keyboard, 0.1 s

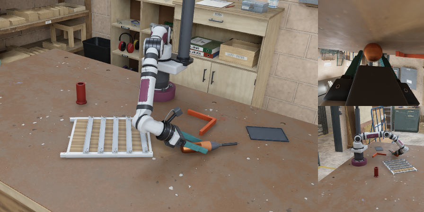R 189 666 1001, 86 47 21, -24 0 97, 50. Camera 690, 3 46 89, 100 -6 0

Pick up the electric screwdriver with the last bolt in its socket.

> f2
